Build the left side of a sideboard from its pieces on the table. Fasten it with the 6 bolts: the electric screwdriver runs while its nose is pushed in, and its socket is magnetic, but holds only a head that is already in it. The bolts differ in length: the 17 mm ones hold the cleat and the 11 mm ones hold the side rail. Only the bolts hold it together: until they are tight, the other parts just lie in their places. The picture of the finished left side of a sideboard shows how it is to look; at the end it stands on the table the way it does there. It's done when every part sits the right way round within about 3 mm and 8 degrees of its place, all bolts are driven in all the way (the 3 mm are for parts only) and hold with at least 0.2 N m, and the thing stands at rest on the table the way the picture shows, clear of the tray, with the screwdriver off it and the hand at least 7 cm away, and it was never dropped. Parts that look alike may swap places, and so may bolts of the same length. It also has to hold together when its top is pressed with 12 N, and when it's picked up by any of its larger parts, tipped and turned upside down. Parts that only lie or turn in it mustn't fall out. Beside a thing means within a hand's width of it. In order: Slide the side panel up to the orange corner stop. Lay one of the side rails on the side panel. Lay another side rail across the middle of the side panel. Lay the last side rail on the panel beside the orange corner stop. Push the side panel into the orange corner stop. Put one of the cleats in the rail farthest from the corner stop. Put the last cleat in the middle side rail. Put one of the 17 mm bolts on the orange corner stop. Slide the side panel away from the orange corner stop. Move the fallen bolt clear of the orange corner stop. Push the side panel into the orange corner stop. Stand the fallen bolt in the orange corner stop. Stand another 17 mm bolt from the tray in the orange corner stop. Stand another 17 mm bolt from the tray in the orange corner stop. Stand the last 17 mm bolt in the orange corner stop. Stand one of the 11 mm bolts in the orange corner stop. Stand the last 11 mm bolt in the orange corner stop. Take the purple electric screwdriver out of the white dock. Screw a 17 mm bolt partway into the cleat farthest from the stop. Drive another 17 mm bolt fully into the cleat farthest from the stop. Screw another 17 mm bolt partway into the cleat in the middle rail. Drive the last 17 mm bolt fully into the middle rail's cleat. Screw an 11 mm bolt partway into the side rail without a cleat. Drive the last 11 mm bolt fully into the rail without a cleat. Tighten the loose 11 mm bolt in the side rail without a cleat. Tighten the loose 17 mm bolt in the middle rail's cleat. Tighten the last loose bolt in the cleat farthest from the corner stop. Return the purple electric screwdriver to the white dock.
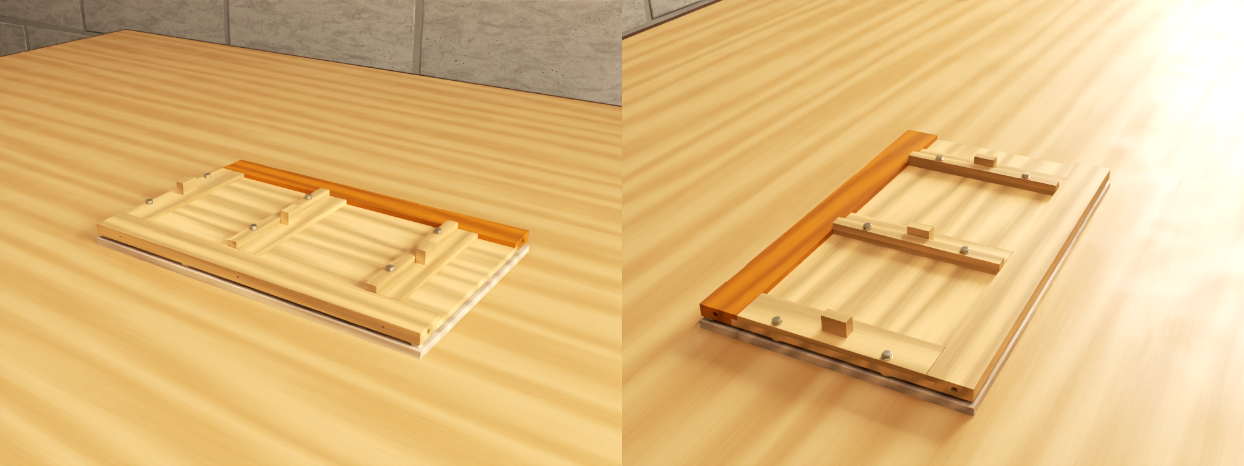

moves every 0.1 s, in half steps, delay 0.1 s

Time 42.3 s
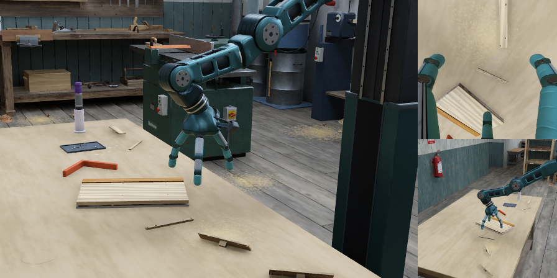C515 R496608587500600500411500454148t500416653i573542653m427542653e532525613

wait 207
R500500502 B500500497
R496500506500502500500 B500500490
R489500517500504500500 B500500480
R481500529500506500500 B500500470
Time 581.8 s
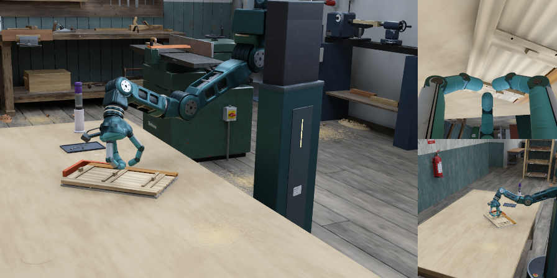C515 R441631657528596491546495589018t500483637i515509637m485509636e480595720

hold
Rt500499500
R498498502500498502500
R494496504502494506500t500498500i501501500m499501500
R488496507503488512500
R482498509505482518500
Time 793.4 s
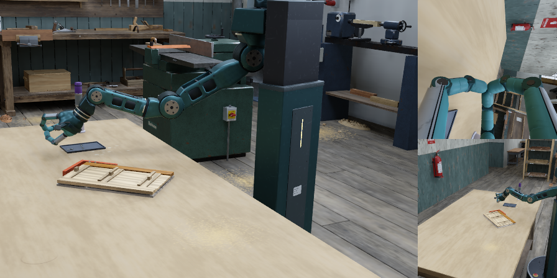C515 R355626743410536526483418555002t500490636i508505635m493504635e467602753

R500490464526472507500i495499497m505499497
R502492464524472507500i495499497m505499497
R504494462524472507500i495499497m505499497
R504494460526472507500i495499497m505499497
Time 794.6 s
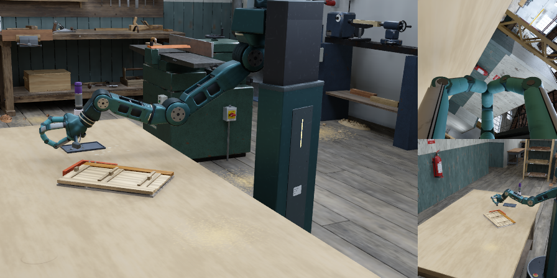C515 R359622718404520482482402489002t500490636i508505635m493504635e472606747

R518490461526474505500i495499496m505499497
R518490463526472505500i495499496m505499497
R520492463526472505500i495499496m505499497
R522492465528474505500i495499496m505499497
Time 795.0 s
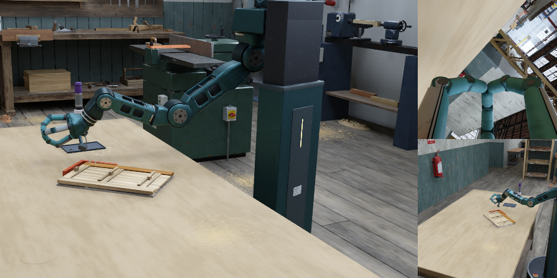C515 R363620709408522468489406467002t500490636i508505635m493504635e474607745

R524494467528474505500i495499496m505499497
R524496467526474505500i495499496m505500497
R524500469526474505500i495499496m504500497
R525500471528474505500i495499496m505500497
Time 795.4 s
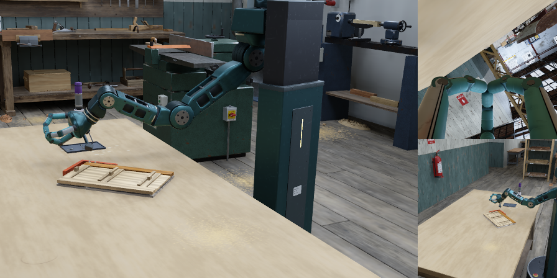C515 R368619701415526455501414448002t500490636i508505635m493504635e476608743

R527502473528474503500i495499496m505500497
R527504475528474503500i495499496m505500497
R527508477528474505500i495499496m505500497
R529512479528474505500i495499496m505500497
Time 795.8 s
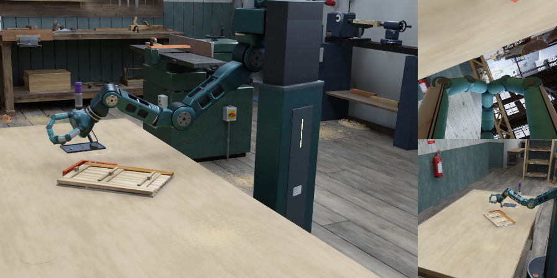C515 R374620695423535446514427433002t500490636i508505635m493504635e477609741

R529512481528476503500i495499496m505500497
R529512483528476503500i495499496m505500497
R529514485530476503500i495499496m505500497
R531516486530476503500i495499496m505500497
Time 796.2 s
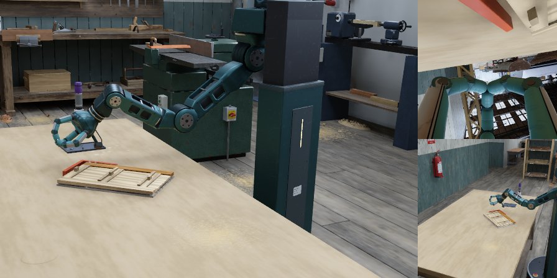C515 R380623691433544441529443423002t500490636i508505635m493504635e479611740

R531518486530476503500i495499496m505500497
R530520491528476501500i495499497m505500497
R530522495530476501500i495499497m505500497
R530520497530476501500i495499497m505500497
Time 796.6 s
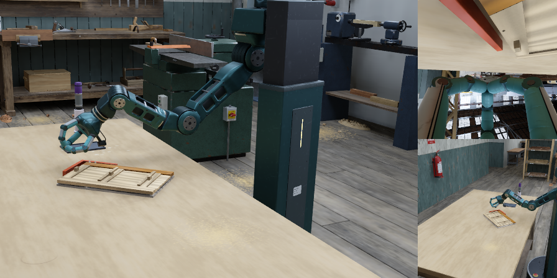C515 R387627688442557441544461419002t500490636i508505635m493504635e481612738

R530516497530476503500i495499496m505500497
R528512499530476503500i495500496m505500497
R528508501530476501500i495500496m505500497
R528502503530478501500t500501499i495500497m505500497
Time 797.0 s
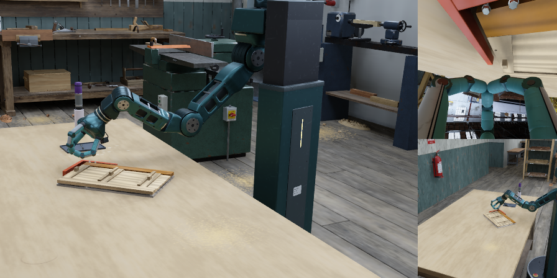C515 R393631688452569446558479422002t500490636i508505635m493504635e484614737

R530500505532478500500i495499497m505500497
R528500507532478500500i495499497m505500497
R526500509532478500500i495499497m505500498
R526500509530478501500i495500497m505500498
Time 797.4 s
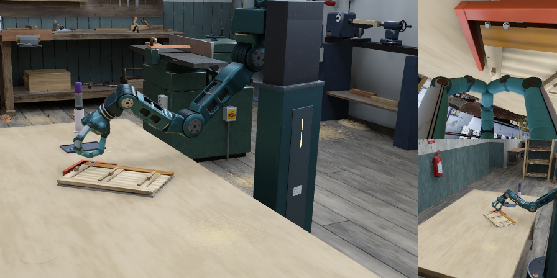C515 R400632689459580456571497429002t500490635i508505635m493504635e485614735

R527500511530478499500i495500497m505500497
R525500513530480499500i495499497m504500497
R516500509520488499500i495499497m504500497
Ri495499497m504500497
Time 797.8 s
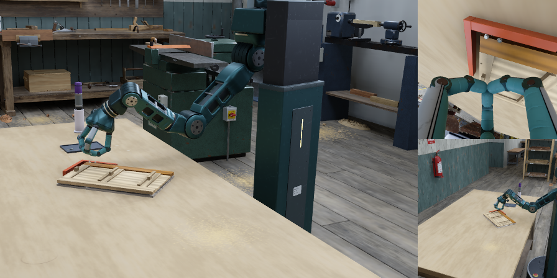C515 R405632692466588469581511442002t500490635i508505635m493504635e487614733

Ri495499497m505500497
Ri495499497m505500497
Ri495499497m505500497
R500500500502498502500i495499497m505500497
R508500506514490501500i495499497m505500497
